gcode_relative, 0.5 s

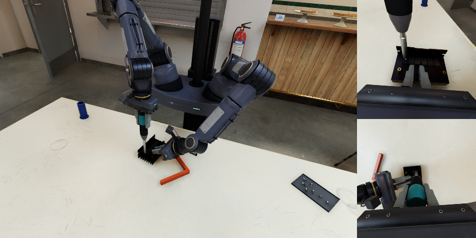R 477 -89 950, 0 0 -100, -18 -98 0, 33. L 454 -45 796, -14 -81 -57, -98 18 -1, 11. Base. Camera 1037 223 1420, -78 -24 -57, -33 94 6

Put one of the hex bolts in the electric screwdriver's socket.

T1 G91 G1 X-0.1 Y0.0 Z-8.7 A0.0 B0.0 C0.0 S23.6
